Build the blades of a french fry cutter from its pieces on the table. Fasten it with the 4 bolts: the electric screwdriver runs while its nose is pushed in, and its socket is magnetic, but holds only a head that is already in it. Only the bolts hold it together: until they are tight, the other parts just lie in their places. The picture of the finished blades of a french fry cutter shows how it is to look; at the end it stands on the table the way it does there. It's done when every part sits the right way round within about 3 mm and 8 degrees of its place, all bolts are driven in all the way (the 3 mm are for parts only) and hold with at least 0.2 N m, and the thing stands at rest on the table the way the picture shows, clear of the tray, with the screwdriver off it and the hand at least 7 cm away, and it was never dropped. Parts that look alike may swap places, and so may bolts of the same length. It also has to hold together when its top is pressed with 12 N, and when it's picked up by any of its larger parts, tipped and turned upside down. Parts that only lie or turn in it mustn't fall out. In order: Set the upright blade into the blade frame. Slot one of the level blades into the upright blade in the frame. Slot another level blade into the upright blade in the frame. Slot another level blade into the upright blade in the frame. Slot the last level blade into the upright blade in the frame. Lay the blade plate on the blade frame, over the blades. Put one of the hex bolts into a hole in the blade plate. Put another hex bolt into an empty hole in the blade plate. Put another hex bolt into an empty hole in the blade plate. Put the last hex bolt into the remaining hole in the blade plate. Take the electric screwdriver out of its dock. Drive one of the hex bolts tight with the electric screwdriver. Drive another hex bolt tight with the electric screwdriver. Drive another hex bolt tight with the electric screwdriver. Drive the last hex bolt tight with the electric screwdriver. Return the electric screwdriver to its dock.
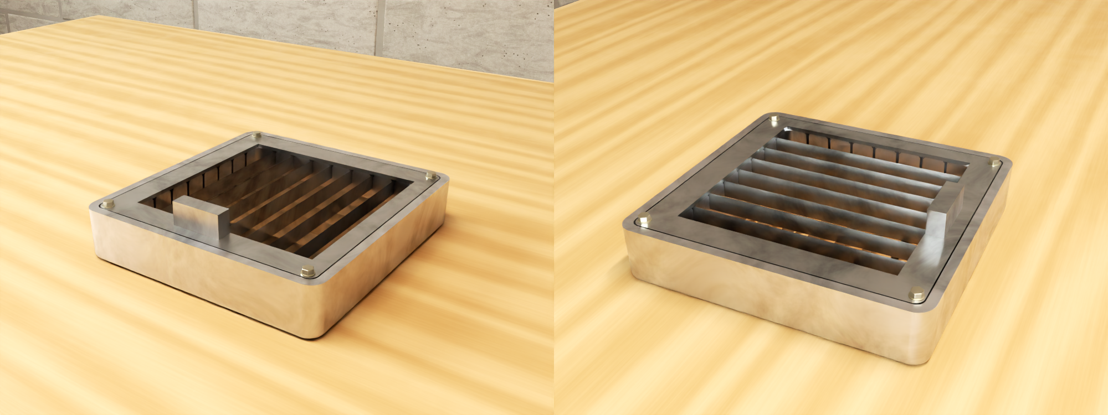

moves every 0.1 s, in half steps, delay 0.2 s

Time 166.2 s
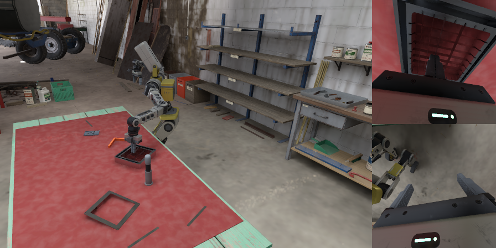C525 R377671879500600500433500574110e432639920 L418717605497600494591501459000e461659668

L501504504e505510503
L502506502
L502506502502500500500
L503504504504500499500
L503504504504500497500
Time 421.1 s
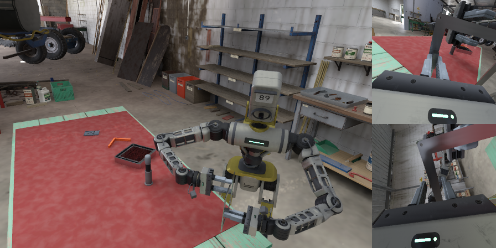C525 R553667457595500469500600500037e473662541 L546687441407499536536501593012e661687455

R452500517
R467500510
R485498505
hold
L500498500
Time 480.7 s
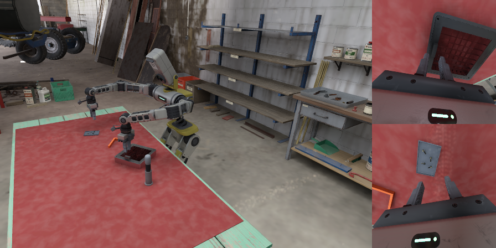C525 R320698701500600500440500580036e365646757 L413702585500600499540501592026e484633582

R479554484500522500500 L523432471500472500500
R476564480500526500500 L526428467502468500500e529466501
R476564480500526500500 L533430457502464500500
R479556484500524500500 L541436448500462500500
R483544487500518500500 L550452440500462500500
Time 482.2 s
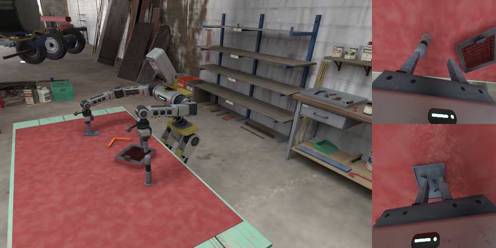C525 R311722694500600500469500595025e364655742 L448675544500600501454500589070e510627580

L507500493500498500500
hold
hold
hold
hold
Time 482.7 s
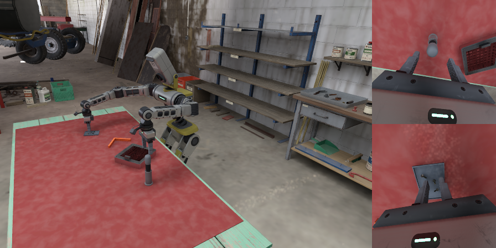C525 R311722694500600500469500595025e364655742 L453675539500600500447500585070e511627580

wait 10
R500506500500502500490
R498514500498504500500
R498520498498506500500
R500520500
R500516500
R500514500
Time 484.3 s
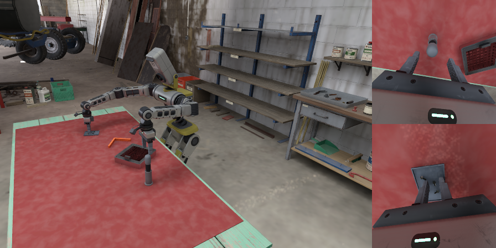C525 R311724694500600500472500596025e364656741 L453675539500600500447500585070e511627580

R500510498
hold
hold
R500502498500500500484
hold
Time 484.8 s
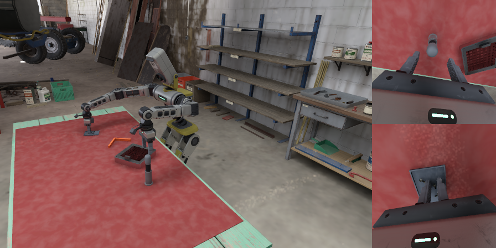C525 R311727694500600500472500596016e364657741 L453675539500600500447500585070e511627580

hold
hold
hold
hold
hold
hold
hold
hold
R500502500
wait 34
R500498500
R500484500
R500466498
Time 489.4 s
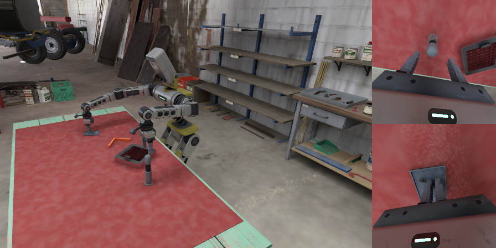C525 R311727694500600500472500596008e364657741 L453675539500600500447500585070e511627580

R505450495498498500500 L500500500
R514444487496494499500
R532458472491488497500
R551474456487482496500
R565482444483474495500
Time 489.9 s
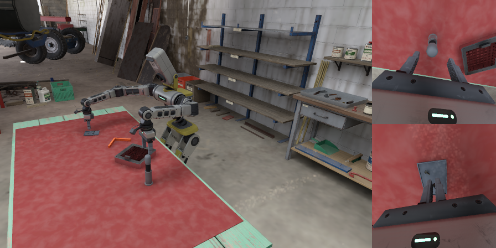C525 R313716692500600497469503595008e364653744 L452675539500600500447500585070e511627580

R572482436479470496500
R575482434479470496500
R575480432477472498500
R577482431477472498500
R577482433478472500500
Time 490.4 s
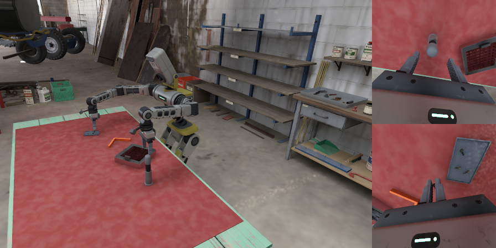C525 R331711676506598481447519582008e364653749 L452675539500600500447500585070e511627580

R577482431476470500500
R575480432476470502500e499502492
R575482432476472504500
R575482430474474505500
R575484430474474505500
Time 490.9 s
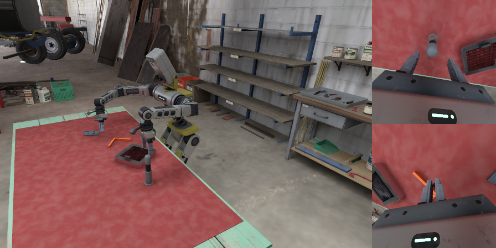C525 R352706657512592462427534559008e364654748 L452675539500600500447500585070e511627580

R575490430475474507500
R579494429473474509500
R579494429473476509500
R577498431473476509500
R575502430474476511500
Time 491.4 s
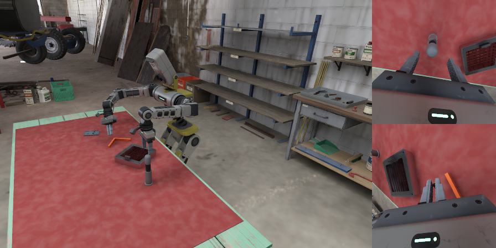C525 R373703637518582445413539530008e364658741 L452675539500600500447500585070e511628580

R575506432474478513500
R575506434472480513500e512520455
R577508433472480513500
R577508433472480513500
R575510434472482515500
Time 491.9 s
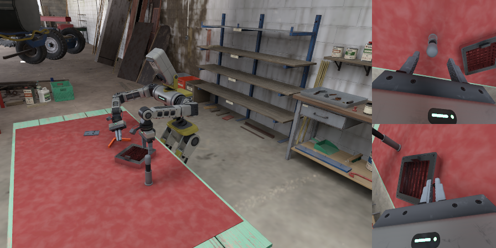C525 R394703618522568430405532501008e366664729 L452674539500600500447500585070e511627580

R575510434473482517500
R577510433473484517500
R575508434471486518500
R570508439472486515500
R559506445476488514500e540528452
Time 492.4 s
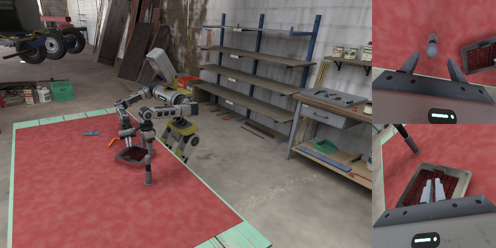C525 R415706599527552419404515478008e374673713 L453675539500600500447500585070e511627580

R543504460484494511500
R526502477489496508500
R510502490
hold
R500500500
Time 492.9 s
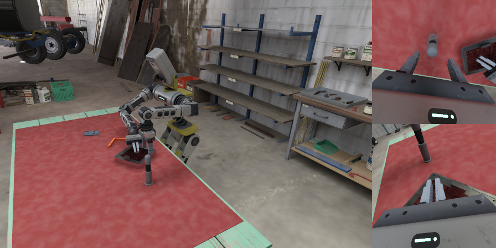C525 R428707588528541413405500469008e383681703 L453675539500600500447500585070e511627580

hold
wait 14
R501500496
R506502487
R512504476
R515504461
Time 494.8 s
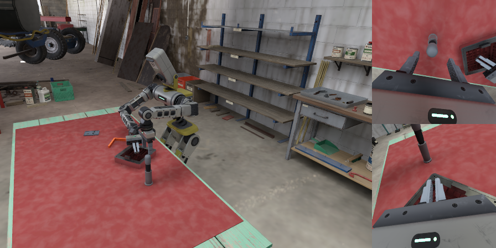C525 R428707587528541413405500469008e384681702 L452675539500600500447500585070e511627580

R516506452498502500500
R516508452e531488458
R515510461
R509512474
R505516485
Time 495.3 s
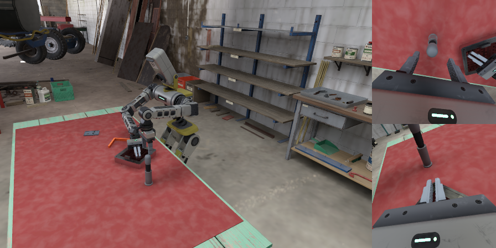C525 R432709576528540413405500469008e391679693 L452675539500600500447500585070e511627580

R503516491
R503516495
R502510498
hold
hold
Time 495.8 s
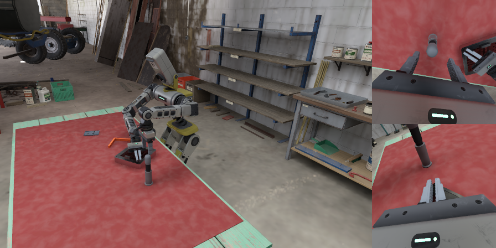C525 R434713573528540413405500470008e395679688 L452675539500600500447500585070e511627580

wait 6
R500502498
R500504498
hold
R502502500
R504504499
R502504500
